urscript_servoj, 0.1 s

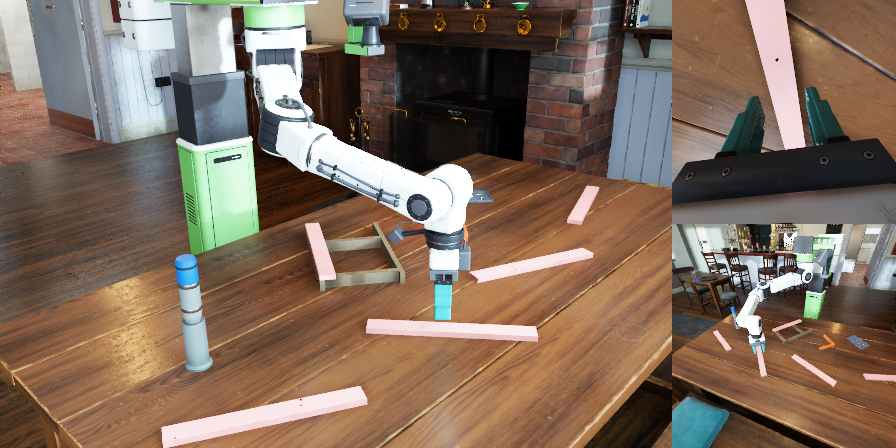R joints 34 82 -102 54 -89 75 154, 942 -30 56, 0 1 -100, -73 68 1, 47. Torso joints 379. Base. Camera 1692 -764 625, -77 52 -36, 57 82 -3
servoj([0.5879, 1.4336, -1.7804, 0.9487, -1.5586, 1.3174, 2.6927])
rq_move(127)
set_torso([0.379])
set_base([0.000, 0.000, 0.0000])

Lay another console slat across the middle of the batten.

servoj([0.5844, 1.4294, -1.7820, 0.9408, -1.5591, 1.3166, 2.6914])
